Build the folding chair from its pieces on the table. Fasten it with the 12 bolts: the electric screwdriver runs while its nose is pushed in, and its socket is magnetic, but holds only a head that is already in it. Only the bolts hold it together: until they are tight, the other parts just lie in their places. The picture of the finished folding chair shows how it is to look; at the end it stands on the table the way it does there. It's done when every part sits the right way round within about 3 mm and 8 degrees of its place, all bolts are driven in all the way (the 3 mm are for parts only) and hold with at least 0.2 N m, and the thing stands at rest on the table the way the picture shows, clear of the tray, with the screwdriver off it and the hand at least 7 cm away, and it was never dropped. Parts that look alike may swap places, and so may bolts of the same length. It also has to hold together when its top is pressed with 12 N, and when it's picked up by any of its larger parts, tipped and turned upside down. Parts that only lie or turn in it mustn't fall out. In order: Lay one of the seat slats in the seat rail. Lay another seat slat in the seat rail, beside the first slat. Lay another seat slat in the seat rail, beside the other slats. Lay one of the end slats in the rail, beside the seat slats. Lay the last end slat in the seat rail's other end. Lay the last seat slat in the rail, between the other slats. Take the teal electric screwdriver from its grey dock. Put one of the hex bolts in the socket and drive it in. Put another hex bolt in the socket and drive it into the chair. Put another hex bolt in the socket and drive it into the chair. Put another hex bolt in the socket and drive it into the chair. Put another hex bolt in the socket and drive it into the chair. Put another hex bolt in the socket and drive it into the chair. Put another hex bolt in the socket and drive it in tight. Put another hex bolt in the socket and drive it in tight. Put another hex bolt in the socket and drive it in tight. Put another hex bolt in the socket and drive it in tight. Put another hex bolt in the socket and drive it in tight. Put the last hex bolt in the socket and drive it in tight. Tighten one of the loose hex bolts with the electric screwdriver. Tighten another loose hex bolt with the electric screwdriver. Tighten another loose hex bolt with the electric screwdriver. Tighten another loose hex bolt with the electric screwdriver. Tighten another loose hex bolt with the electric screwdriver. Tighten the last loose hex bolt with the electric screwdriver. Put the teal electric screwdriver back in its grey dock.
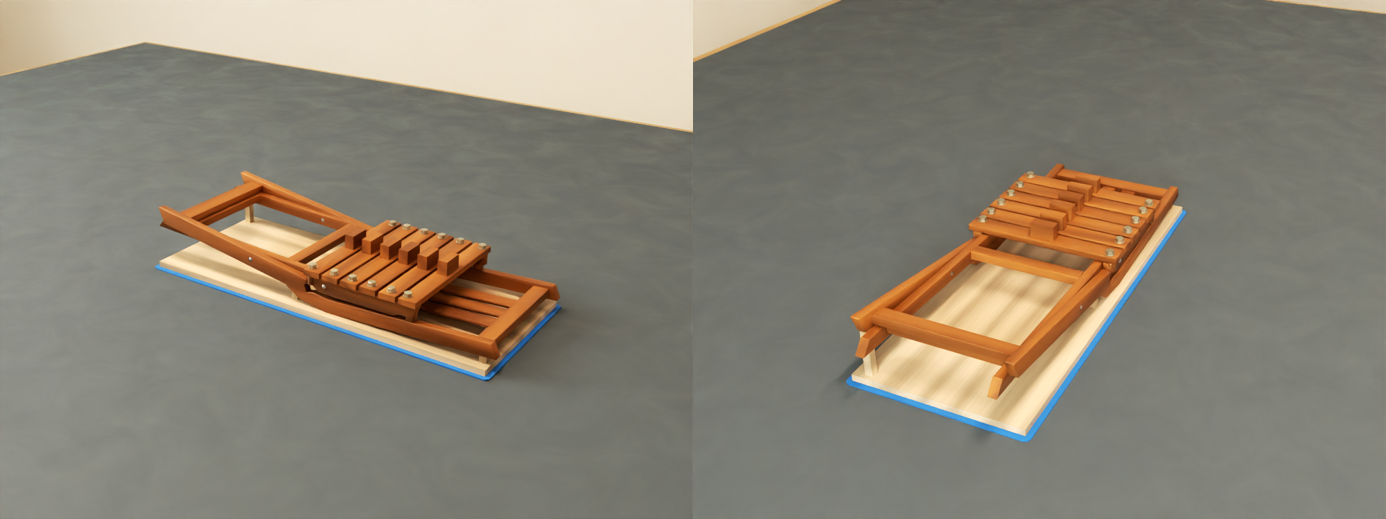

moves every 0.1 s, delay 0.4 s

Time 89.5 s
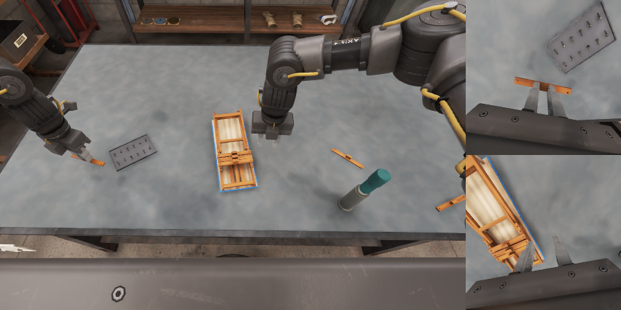C558 R535650352500600501599500487036e589554332 L393651343499600500595501470017e361557301 E500558

R560506500500514500500 L565495496499494500500e543488537
R559505501500514500500 L563497497500494500500
R559508499500514500500 L561500497500493500500
R559505501500514500500 L562498499500493499500e549501529
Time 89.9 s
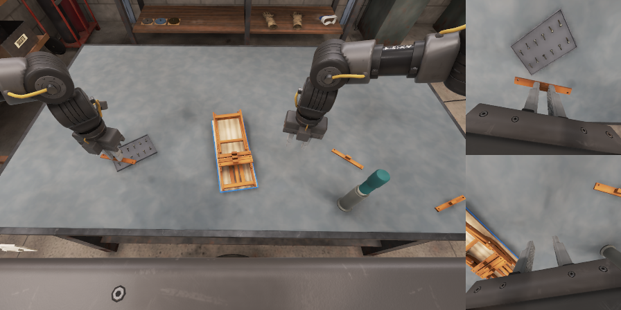C558 R556651352500600501596500471036e604555327 L414651343500600500598500479017e369558310 E500558

R558509500500514500500 L562498499499493499500e555492528
R555512501500514500500e527508478 L562497499500494500500e558489524
R545515501500513500500 L561497498500494500500
R534519500500511499500 L561501497500493500500
